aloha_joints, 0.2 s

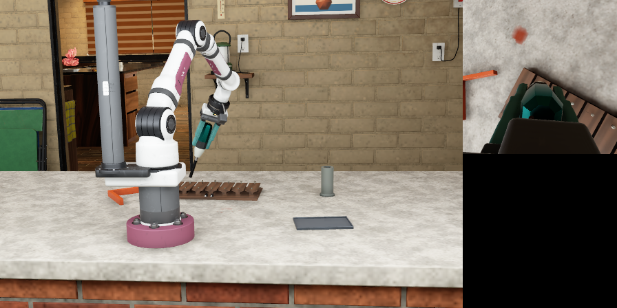R joints 17 38 89 24 58 -75, 505 -30 158, 30 42 -86, 34 -89 -31, 33. Camera -1460 -347 487, 98 11 -18, 11 -99 -2
[0.297, 0.660, 1.546, 0.420, 1.017, -1.305, 0.42]

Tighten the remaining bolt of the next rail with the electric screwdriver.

[0.197, 0.599, 1.570, 0.287, 0.929, -1.100, 0.00]
